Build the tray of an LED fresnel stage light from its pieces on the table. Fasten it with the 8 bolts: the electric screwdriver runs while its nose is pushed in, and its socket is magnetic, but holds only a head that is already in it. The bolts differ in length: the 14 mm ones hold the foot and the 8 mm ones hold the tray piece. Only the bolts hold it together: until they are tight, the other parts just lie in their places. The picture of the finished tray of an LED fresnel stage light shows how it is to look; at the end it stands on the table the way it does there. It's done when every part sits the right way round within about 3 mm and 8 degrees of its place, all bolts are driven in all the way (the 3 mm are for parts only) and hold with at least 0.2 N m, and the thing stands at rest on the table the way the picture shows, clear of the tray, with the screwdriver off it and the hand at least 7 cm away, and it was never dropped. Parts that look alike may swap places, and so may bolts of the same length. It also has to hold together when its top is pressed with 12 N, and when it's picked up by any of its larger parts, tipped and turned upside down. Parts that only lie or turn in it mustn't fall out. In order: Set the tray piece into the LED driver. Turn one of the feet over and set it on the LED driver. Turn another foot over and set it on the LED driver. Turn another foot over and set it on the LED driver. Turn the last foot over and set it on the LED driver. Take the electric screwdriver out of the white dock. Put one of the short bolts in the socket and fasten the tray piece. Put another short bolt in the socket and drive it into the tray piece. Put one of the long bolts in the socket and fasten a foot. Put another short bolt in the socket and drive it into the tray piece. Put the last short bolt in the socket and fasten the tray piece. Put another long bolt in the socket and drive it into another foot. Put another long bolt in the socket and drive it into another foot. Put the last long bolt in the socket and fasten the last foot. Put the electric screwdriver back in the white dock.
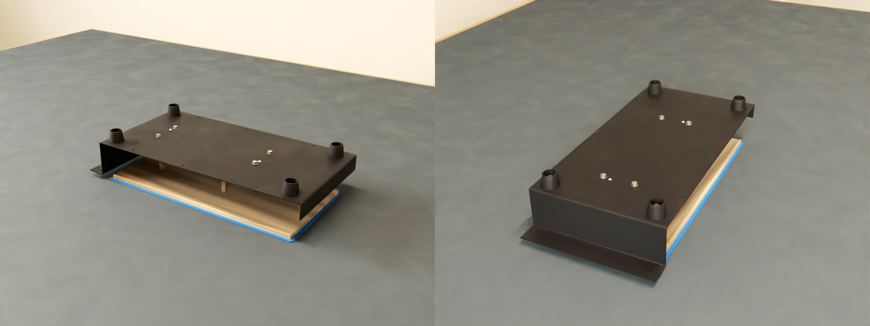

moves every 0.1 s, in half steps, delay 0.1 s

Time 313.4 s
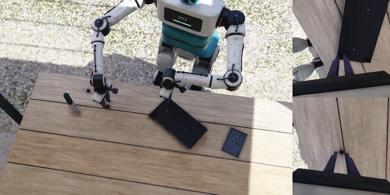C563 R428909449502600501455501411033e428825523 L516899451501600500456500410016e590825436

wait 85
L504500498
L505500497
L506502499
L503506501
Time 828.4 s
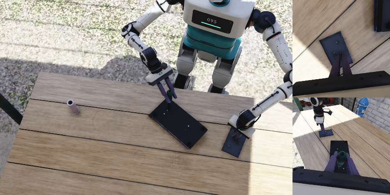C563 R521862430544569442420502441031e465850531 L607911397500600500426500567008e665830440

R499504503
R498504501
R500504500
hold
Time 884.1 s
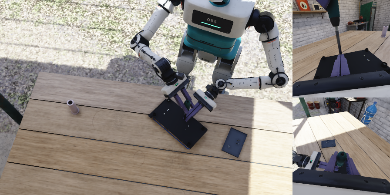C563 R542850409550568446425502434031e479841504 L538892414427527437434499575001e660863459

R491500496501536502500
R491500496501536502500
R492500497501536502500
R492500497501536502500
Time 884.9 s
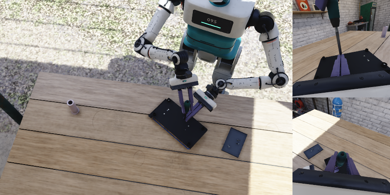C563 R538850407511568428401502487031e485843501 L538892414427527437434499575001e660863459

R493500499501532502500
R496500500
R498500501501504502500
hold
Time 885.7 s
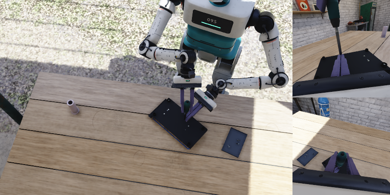C563 R537850407501568427400502501031e490845499 L538892414427527437434499575001e660863459

hold
hold
hold
hold
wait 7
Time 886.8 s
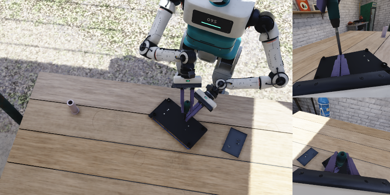C563 R537850407501568427400502501031e490845499 L538892414427527437434499575001e660863459

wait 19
L500500500500500500514
L500500500500500500511
hold
hold
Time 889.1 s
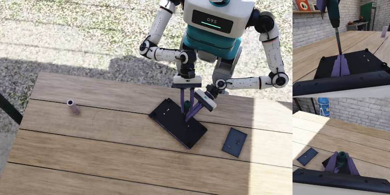C563 R536850407501568427400502501031e490845498 L538892414427527437434499576002e660863459

hold
hold
L504500503
R500496491499498498500 L521492514
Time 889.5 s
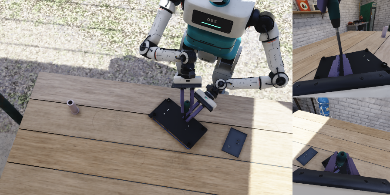C563 R536850407500569427400502501031e491845498 L538892414427527437434499575012e660863459

R501496479499496498500 L540482527501498502500
R501500475500494500500 L548474525519494511500
R503506474500492500500 L548470516542486521500
R501516470500492500500 L544468503560478530500
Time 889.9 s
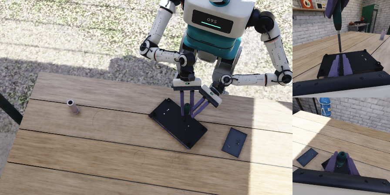C563 R537850403503569427400502498031e491844498 L546888419428529437432488572012e668861461

R501528470500492500500 L538468492567472536500
R502532477500494500500 L537466484570468537500
R502530486500496500500 L537466484572466536500
R503526492 L536466482569462535500
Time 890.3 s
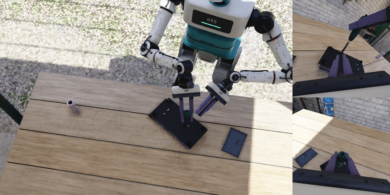C563 R537857397507569428400502492031e492846498 L556879417432544441431435531012e676854461

R502524495 L533466481568460533500
R501516497 L533466481568458533500
L536466482567454531503
L537472484564450530500
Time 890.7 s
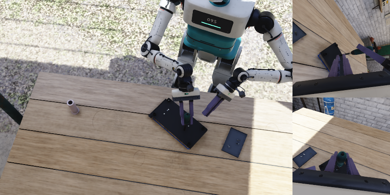C563 R537861396507569428400502492031e492847499 L562873414437555445446418479012e677852459

L535478485564448528500
L536482482563446527495e489498488
L536484482560444526500
L539492485559442524500
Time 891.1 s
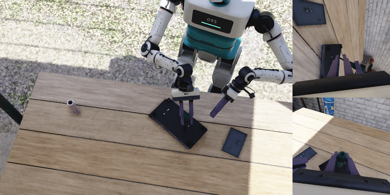C563 R537861396507569428400502492031e492847499 L570867411444567451483433428015e676851458

L539496485556440523505
L537502484556436521500
L534508483555434520500
L534512483552432519500
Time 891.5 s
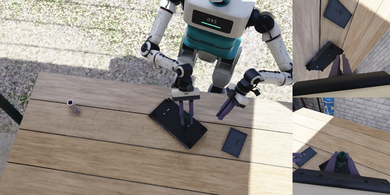C563 R537861396507569428400502492031e492847499 L578866406454579460538476410010e670853456

L535516485549430518500
L537520484547430514500
L536526486547428512500
L534530487544426512500
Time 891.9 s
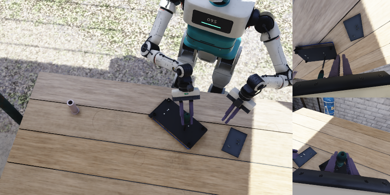C563 R537861396507569428400502492031e492847499 L585870403462586467576509435010e666856455

L535536489540424509500e493500495
L536540486539422507500e511482490
L539540485537420506500e518474487
L536542486534420505500e504486491
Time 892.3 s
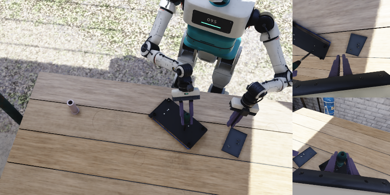C563 R537861396507569428400502492031e492847499 L594879399473594477596528501010e665854453

L535544485532420502500e498490492
L535544485531418500500
L537544484528418497500e496492491
L536544486525418496500
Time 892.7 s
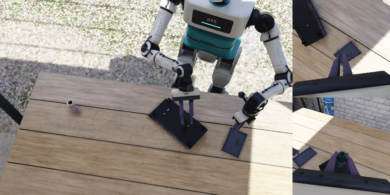C563 R537861396507569428400502492031e492847499 L601888396483597486580522556010e664853452

L538542486521416494500e490498494
L533544490519416493500
L533546490518416491500
L526552494513428491500
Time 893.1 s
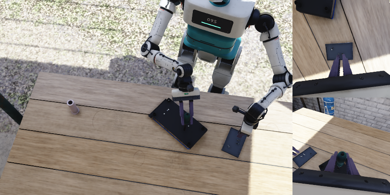C563 R537861396507569428400502492031e492847499 L611899393495600497524505597010e660854450

L521552492509446491500e483510502
L513550495504470494500
L505544497
L500528500
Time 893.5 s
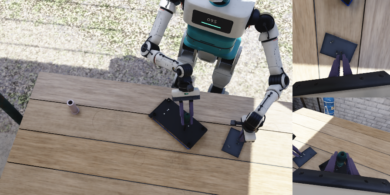C563 R537861396507569428400502492031e492847499 L614910392500600500498500600010e657856451

hold
L500500500
hold
hold
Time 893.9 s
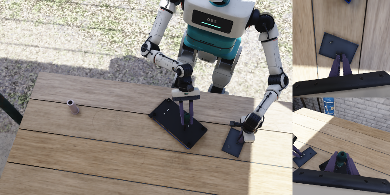C563 R537861396507569428400502492031e492847499 L614911392500600500498500600010e657857452

hold
hold
hold
hold
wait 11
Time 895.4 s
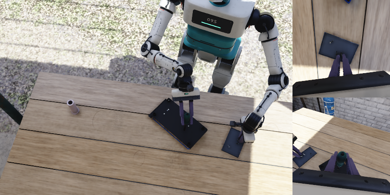C563 R537861396507569428400502492031e492847499 L614911392500600500498500600010e657857452

hold
hold
hold
hold
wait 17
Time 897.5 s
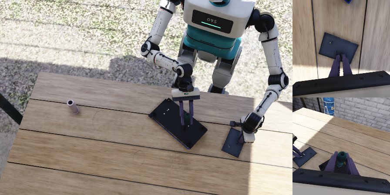C563 R537861396507569428400502492031e492847499 L614911392500600500498500600010e657857452

hold
hold
hold
hold
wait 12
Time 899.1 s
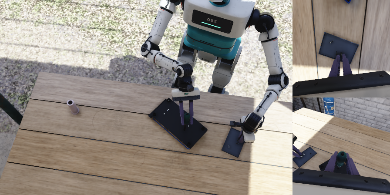C563 R537861396507569428400502492031e492847499 L614911392500600500498500600010e657857452

hold
hold
hold
hold
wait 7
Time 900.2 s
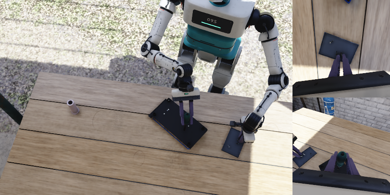C563 R537861396507569428400502492031e492847499 L614911392500600500498500600010e657857452

hold
hold
hold
hold
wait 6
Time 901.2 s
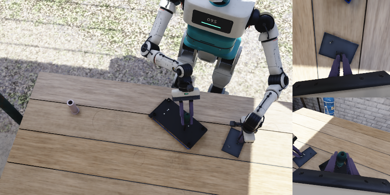C563 R537861396507569428400502492031e492847499 L614911392500600500498500600010e657857452

hold
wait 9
R501500502
R499502503
R499504503
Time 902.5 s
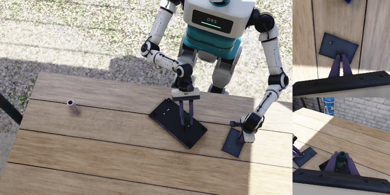C563 R537861396507569428400502492031e492847499 L614911392500600500498500600010e657857452

R498504501
R498504501
R498504501
R500504500
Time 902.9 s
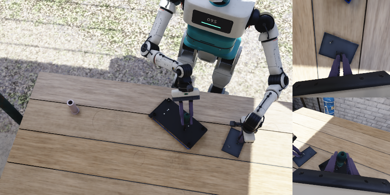C563 R537862396507569428400502492031e492848499 L614911392500600500498500600010e657857452

R500504500
R501504502
hold
R500498500
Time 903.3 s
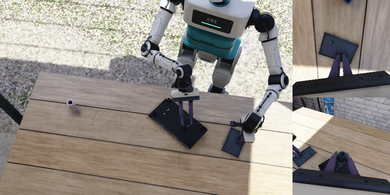C563 R537863396507569428400502492031e492849500 L614911392500600500498500600010e657857452

hold
hold
hold
hold
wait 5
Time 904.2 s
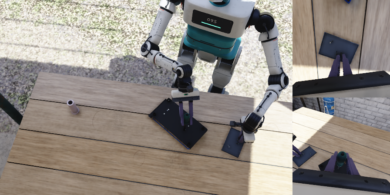C563 R537863396507569428400502492031e492848500 L614911392500600500498500600010e657857452

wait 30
R501500502
R502502504
R502502504
R502502504
hold
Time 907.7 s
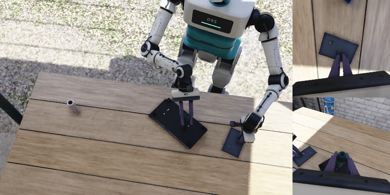C563 R537863396507569428400502492031e492849500 L614911392500600500498500600010e657857452

R499502503
R496500502
R496502500
R497502499
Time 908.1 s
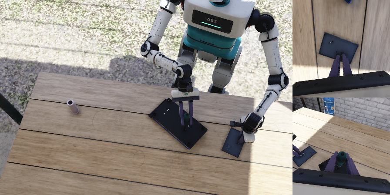C563 R537864397508568427400503492031e492849500 L614911392500600500498500600010e657857452

R499500498
R501500497
R502500499
R503500501
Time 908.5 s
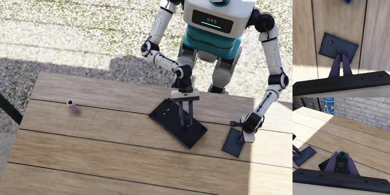C563 R537864396507569428400502492031e492849500 L614911392500600500498500600010e657857452

R501500502
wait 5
Re528530506
Re528530506
Re528530506
Re528530506
Re528530506
Re528530506
Re528530506
Re528530506
Re528530506
Re528530506
Re528530506
Re528530506
Re528530506
Re528530506
Re528530506
Re528530506
Re528530506
Re528530506
Re528530506
Re528530506
Re528530506
Re528530506
Re528530506
Re528530506
Re528530506
Re528530506
Re528530506
Re528530506
Re528530506
Re528530506
Re528530506
Re528530506
Re528530506
Re528530506
R500502500
R500506500
R500512500
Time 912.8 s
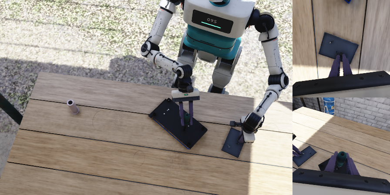C563 R537864396507569428400502492031e492849500 L614911392500600500498500600010e657857452

R500514500
R498514501500500500500
R498514501
R500514500
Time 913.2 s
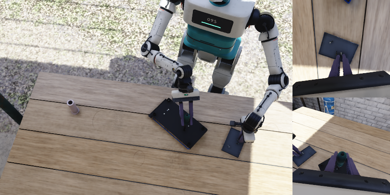C563 R537865397507568427400502492031e492850501 L614911392500600500498500600010e657857452

R499514498
hold
hold
R500514500
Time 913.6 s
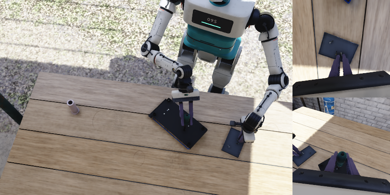C563 R537865397507568427400502492031e492850501 L614911392500600500498500600010e657857452

hold
hold
hold
hold
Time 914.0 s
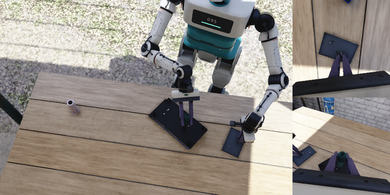C563 R537865397507568427400502492031e492850501 L614911392500600500498500600010e657857452

R497514499
hold
hold
hold
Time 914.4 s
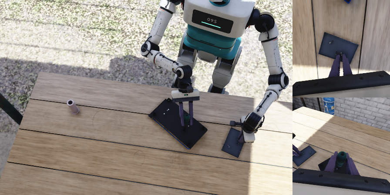C563 R537866397507568427400502492031e492850501 L614911392500600500498500600010e657857452

R500514500
hold
hold
R499514498
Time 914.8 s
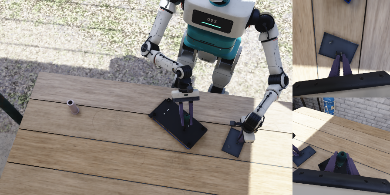C563 R537866397507568427400502492031e492850501 L614911392500600500498500600010e657857452

hold
hold
R498514501
hold
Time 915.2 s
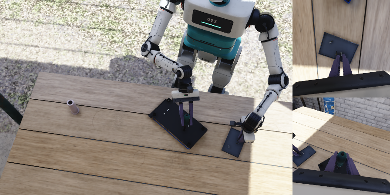C563 R537866396507568427400502492031e492850501 L614911392500600500498500600010e657857452

hold
R499514498
hold
R497514499
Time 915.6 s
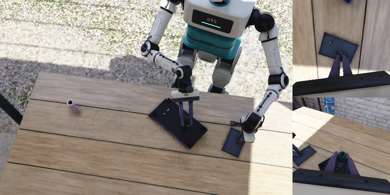C563 R537866397508568427400502491031e492850501 L614911392500600500498500600010e657857452

hold
hold
Re581568518
hold
